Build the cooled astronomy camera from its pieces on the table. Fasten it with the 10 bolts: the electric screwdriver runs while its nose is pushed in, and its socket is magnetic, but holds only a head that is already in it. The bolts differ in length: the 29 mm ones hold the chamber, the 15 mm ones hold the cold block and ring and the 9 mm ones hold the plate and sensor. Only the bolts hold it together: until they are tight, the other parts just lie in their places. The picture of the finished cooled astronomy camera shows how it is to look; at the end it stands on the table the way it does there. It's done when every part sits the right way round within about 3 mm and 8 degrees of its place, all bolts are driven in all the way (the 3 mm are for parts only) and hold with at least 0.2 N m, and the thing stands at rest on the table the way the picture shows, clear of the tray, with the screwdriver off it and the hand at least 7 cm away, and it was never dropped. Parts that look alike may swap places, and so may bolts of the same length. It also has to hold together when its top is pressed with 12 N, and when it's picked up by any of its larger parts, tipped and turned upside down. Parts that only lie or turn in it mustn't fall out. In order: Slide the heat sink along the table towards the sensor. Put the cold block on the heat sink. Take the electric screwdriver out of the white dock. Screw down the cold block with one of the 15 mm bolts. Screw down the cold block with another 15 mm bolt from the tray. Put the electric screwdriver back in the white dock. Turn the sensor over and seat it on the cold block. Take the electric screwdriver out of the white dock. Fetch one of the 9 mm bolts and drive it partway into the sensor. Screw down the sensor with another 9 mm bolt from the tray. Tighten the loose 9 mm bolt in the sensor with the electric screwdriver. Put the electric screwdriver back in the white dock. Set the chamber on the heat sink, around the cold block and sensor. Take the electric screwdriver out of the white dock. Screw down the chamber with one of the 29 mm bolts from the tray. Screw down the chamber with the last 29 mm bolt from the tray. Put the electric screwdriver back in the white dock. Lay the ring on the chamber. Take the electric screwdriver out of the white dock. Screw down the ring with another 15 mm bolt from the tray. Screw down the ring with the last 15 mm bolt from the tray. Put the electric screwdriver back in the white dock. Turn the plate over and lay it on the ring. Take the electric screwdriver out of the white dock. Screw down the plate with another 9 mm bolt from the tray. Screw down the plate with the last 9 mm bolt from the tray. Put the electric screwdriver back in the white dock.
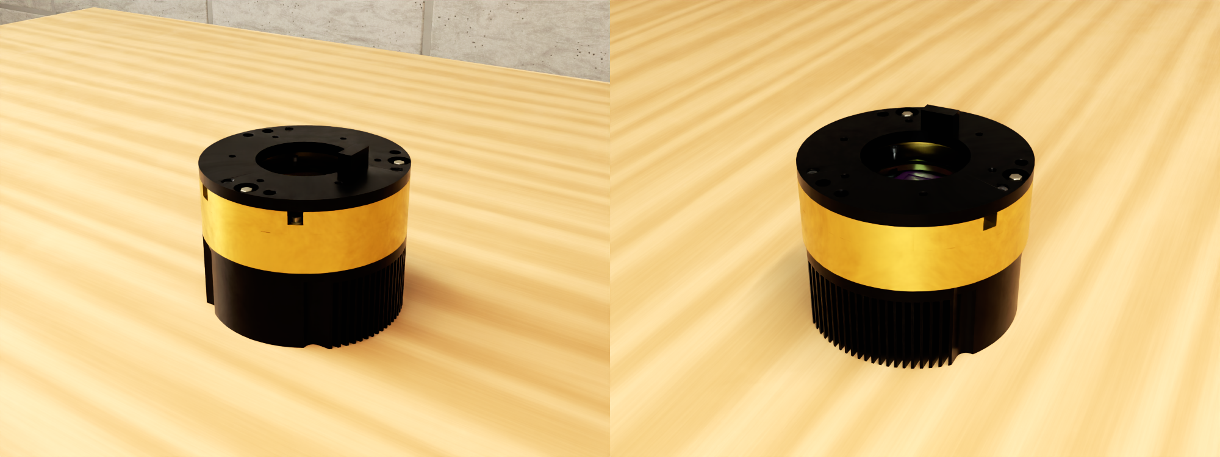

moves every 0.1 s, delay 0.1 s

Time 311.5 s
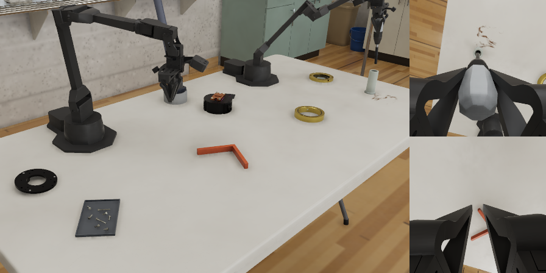C527 R477632571501600502530498595016 L688609720512599495448502414033

hold
hold
hold
hold
hold
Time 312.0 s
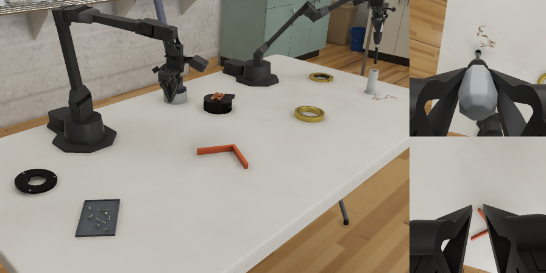C527 R477632571501600502530498595016 L688609720511599495449502414033

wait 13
L499491501
L500495500500500498500
L501500499500500499500
L502504499501500500500
L503507498501500501500
L503508498501500502500
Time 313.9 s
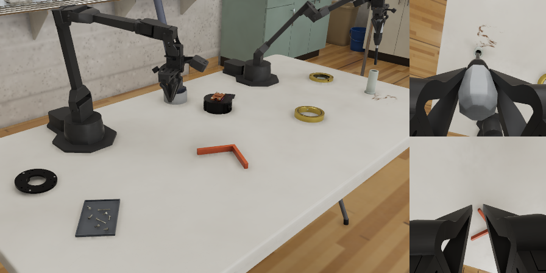C527 R477632571501600502530498595016 L689610720511599496449502414033

L502503498
L501498499
L500493499
hold
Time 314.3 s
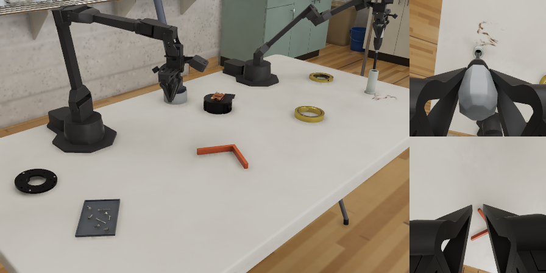C527 R477632571501600502530498595016 L690615719507600497449501414033

hold
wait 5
L499491499
L499492498
hold
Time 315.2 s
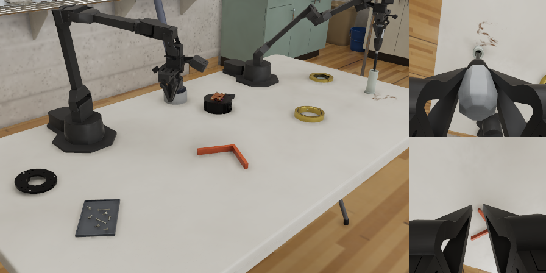C527 R477632571501600502530498595016 L690615719507600497449501414033

hold
L498489499
hold
hold
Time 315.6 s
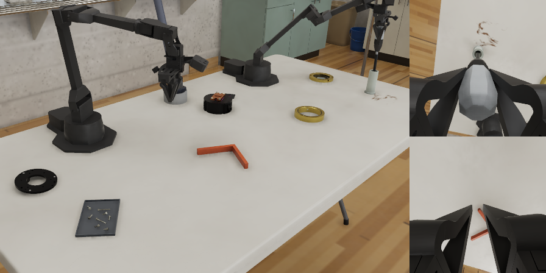C527 R477632571501600502530498595016 L690617719506600497449501414033

hold
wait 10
L497483500
L497480500498500494500
L498483500
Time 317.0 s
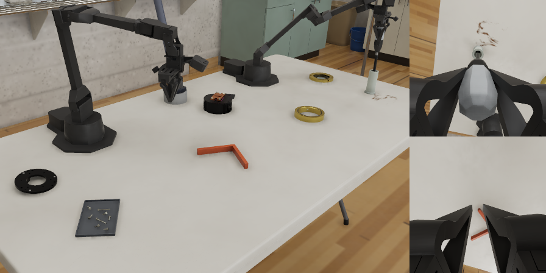C527 R477632571501600502530498595016 L690617719506600498449501414033

L499490499498500494500
L499494499497500494500
L500502498498500495500
L501504498
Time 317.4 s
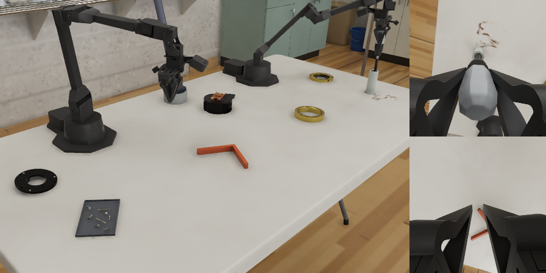C527 R477632571501600502530498595016 L691623718504600498449500414033

L500502499498500495500
L498496500
L497487501
L497479501
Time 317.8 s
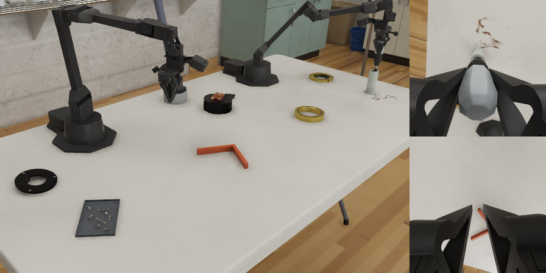C527 R477632571501600502530498595016 L692633718502600498449499414033

hold
hold
hold
hold
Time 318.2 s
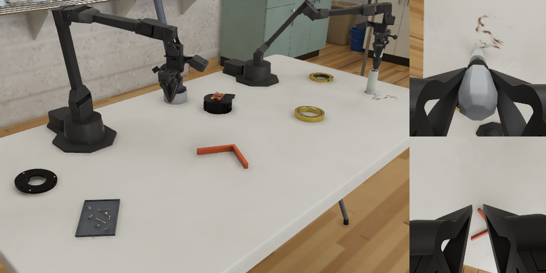C527 R477632571501600502530498595016 L692636718502600498449499414033

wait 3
L498469501
L498472502
L497476503
L497476503
L498474503
